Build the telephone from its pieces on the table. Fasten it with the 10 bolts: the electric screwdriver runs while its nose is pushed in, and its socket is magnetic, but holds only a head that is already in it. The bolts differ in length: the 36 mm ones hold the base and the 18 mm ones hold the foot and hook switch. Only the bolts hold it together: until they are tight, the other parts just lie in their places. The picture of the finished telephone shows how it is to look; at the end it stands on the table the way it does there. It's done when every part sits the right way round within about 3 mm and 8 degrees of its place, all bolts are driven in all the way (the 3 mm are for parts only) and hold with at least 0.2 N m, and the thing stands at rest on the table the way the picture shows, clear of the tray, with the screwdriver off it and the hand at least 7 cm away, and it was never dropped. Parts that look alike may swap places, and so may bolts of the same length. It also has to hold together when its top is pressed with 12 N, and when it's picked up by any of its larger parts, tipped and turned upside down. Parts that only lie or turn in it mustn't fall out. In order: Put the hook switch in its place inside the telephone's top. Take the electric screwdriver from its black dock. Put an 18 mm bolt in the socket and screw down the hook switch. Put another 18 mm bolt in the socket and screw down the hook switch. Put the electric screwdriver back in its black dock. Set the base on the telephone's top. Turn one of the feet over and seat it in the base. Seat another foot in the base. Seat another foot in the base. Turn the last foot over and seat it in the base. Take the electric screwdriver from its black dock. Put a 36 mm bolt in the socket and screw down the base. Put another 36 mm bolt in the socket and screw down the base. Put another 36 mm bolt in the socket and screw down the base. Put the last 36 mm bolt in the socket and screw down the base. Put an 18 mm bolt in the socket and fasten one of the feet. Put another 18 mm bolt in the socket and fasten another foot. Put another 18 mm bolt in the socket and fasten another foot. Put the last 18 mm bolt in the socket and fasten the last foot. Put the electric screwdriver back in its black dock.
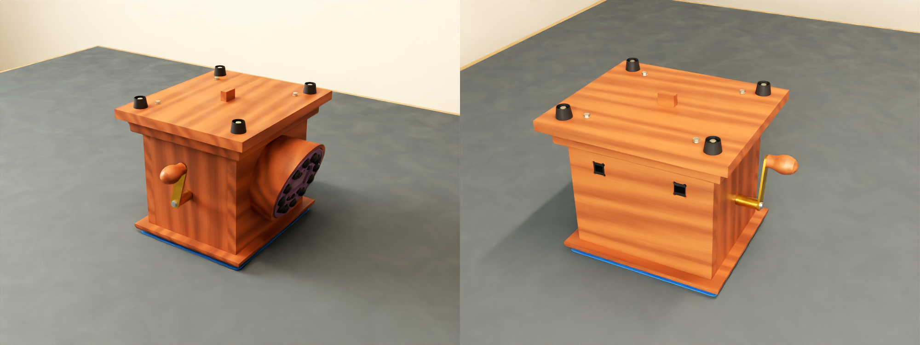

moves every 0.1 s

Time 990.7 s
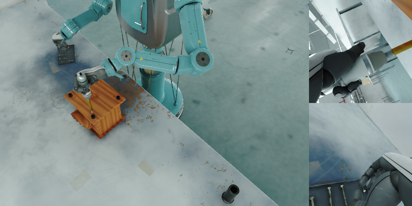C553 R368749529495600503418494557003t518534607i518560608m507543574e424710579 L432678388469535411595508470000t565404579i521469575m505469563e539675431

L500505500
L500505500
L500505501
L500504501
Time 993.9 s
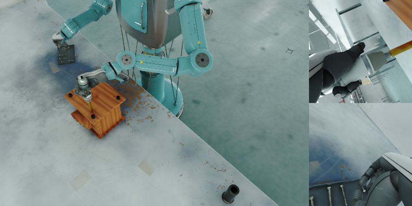C553 R368749529495600503418494557003t518534607i518560608m507543574e424710579 L432682388469535412595508470000t565404579i521469575m505469563e539677433

Li500500492
hold
hold
L501507500m500496494
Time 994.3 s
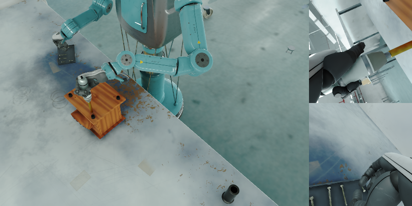C553 R368749529495600503418494557003t518534607i518560608m507543574e424710579 L432682388469535412595508470000t565404579i520469575m505470563e539677432

hold
hold
hold
hold
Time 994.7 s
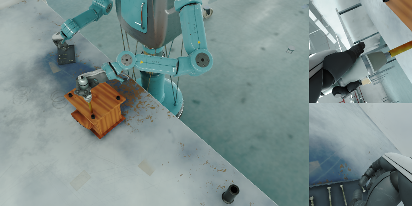C553 R368749529495600503418494557003t518534607i518560608m507543574e424710579 L432682388469535412595508470000t565404579i520469575m505470562e540677433

hold
hold
L500507500
hold
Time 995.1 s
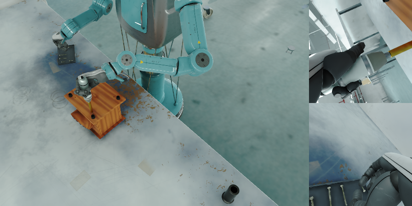C553 R368749529495600503418494557003t518534607i518560608m507543574e424710579 L432682388469535412595508470000t565404579i520469575m505470562e540677433

L500508500
hold
hold
hold
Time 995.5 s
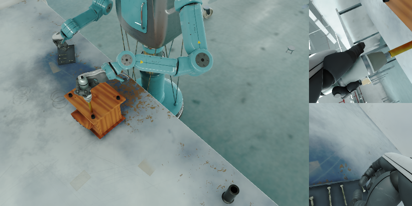C553 R368749529495600503418494557003t518534607i518560608m507543574e424710579 L432682388469535412595508470000t565404579i520469575m505470562e540677433

L500508499
hold
hold
hold
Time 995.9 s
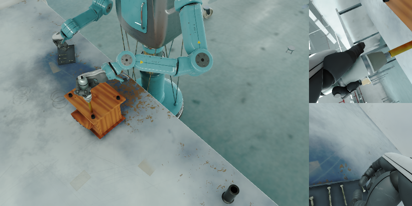C553 R368749529495600503418494557003t518534607i518560608m507543574e424710579 L432682388469535412595508470000t565404579i520469575m505470562e540677432

L500509500
hold
hold
hold
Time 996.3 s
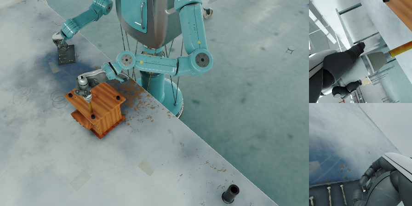C553 R368749530495600503418494557003t518534607i518560608m507543574e424710579 L432682388469535412595508470000t565404579i520469575m505470562e539677433

hold
hold
hold
L501510499
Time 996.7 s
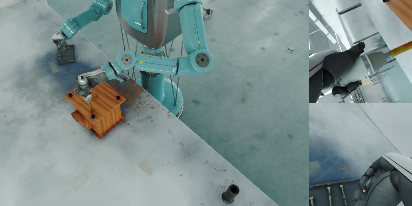C553 R368749530495600503418494557003t518534607i518560608m507543574e424710579 L432682388469535412595508470000t565404579i520469575m505470562e539677432

hold
hold
hold
L500510500
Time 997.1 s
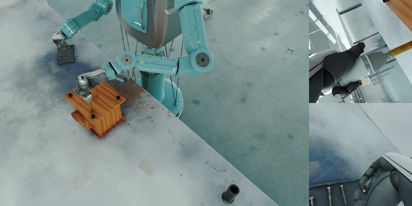C553 R368749530495600503418494557003t518534607i518560608m507543574e424710579 L432682388469536412595509470000t565404579i520469575m505470562e540677432

hold
hold
hold
L500511500
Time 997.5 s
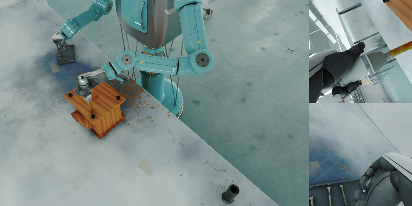C553 R368749530495600503418494557003t518534607i518560608m507543574e424710579 L432682388469536412595509470000t565404579i520469575m505470562e540677433

hold
L500511499
hold
hold
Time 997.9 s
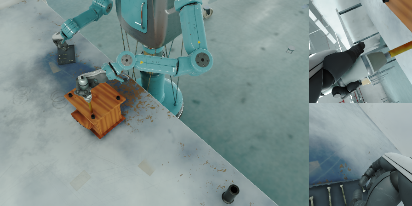C553 R368749530495600503418494557003t518534607i518560608m507543574e424710579 L432683388469536412595508470000t565404579i520470575m505470562e540677433

hold
L500511500
hold
hold
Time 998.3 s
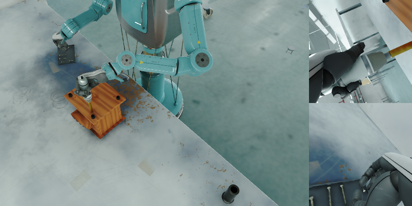C553 R368749530495600503418494557003t518534607i518560608m507543574e424710579 L432683388469536412595508470000t565404579i520470575m505470562e539677433

hold
hold
hold
L501511499
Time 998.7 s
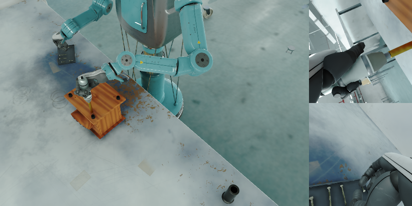C553 R368749530495600503418494557003t518534607i518560608m507543574e424710579 L432683388469536412595508470000t565404579i520470575m505470562e539677433

hold
hold
hold
hold
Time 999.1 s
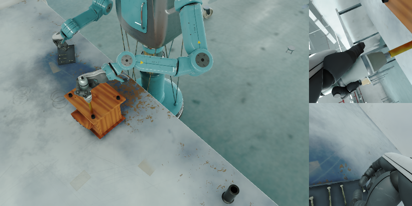C553 R368749530495600503418494557003t518534607i518560608m507543574e424710579 L432683388469536412595508470000t565404579i520470575m505470562e540677433

L500510500
hold
hold
hold
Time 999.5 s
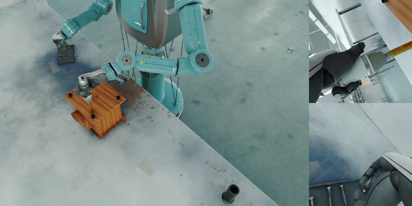C553 R368749530495600503418494557003t518534607i518560608m507543574e424710579 L432683388469536412595508470000t565404579i520470575m505470562e540677433

hold
hold
hold
hold
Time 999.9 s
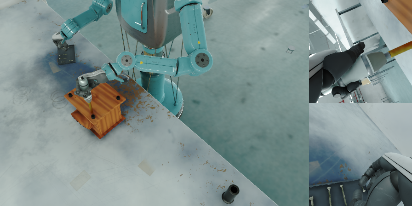C553 R368749529495600503418494557003t518534607i518560608m507543574e424710579 L432683388469536412595508470000t565404579i520470575m505470562e540677433

hold
hold
hold
hold
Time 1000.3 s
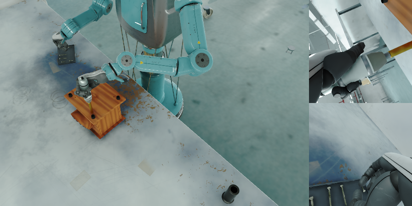C553 R368749529495600503418494557003t518534607i518560608m507543574e424710579 L432683388469536412595508470000t565404579i520470575m505470562e540677433

hold
hold
hold
hold
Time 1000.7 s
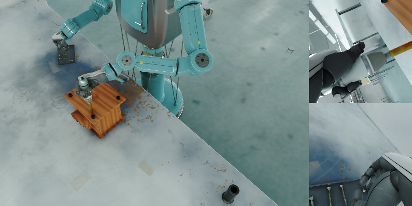C553 R368749529495600503418494557003t518534607i518560608m507543574e424710579 L432684388469536412595508470000t565404579i520470575m505470562e540677433

hold
hold
hold
hold
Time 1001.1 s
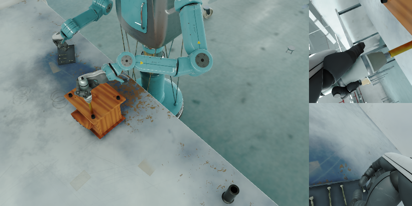C553 R368749529495600503418494557003t518534607i518560608m507543574e424710579 L432684388469536412595508470000t565404579i520470575m505470562e540677433

hold
hold
hold
hold
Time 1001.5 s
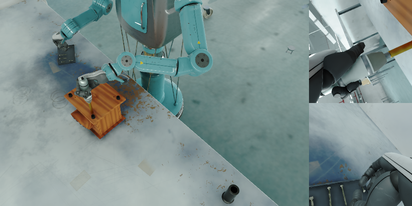C553 R368749529495600503418494557003t518534607i518560608m507543574e424710579 L432684388469536412595508470000t565404579i520470575m505470562e540678433

hold
hold
hold
hold
